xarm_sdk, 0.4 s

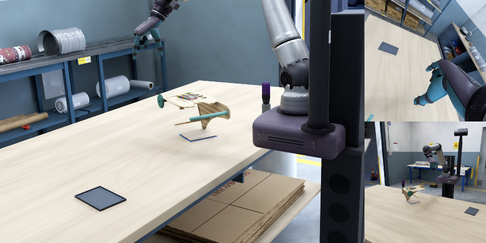R 617 66 388, 0 0 -100, 49 87 0, 59, tips 15 -3 125, 15 97 126, 7 43 74, -10 41 66, -21 39 59. Base. Camera -508 1315 622, 59 -75 -28, -80 -60 -6
arm.set_servo_cartesian([616.6, 66.3, 387.7, -179.9, -0.3, 150.7])
arm.set_gripper_position(519)
arm.move_thumb(14.9, -3.3, 124.6)
arm.move_index(14.8, 97.0, 125.6)
arm.move_middle(6.7, 43.5, 73.8)
arm.move_ring(-9.7, 40.6, 66.1)
arm.move_little(-21.1, 39.1, 59.5)
base.move(0.0, 0.0, 0.0)

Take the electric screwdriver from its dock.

arm.set_servo_cartesian([616.4, 66.1, 387.8, -179.9, -0.2, 150.7])
arm.set_gripper_position(548)
arm.move_thumb(14.9, -6.3, 124.6)
arm.move_index(16.8, 100.0, 125.6)
arm.move_middle(5.7, 44.5, 87.8)
arm.move_ring(-9.7, 39.6, 71.1)
arm.move_little(-21.1, 38.1, 61.5)
base.move(0.0, 0.2, 0.0)
